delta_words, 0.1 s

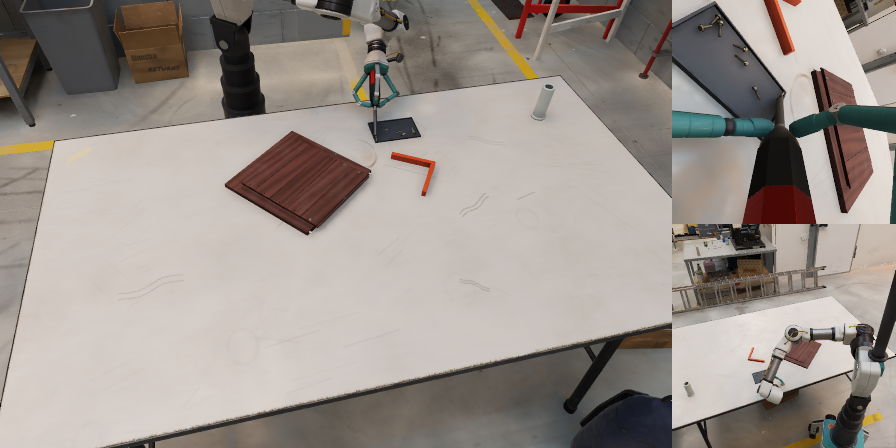R 131 976 1313, -4 46 -89, -87 -46 -20, 17, tips 0 -17 167, 11 6 167, -13 9 167. Base. Camera 1783, 1 76 66, 100 -1 0

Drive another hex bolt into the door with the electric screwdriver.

R near 5 tipaway 0 close 15t500514492i497498498m512484488
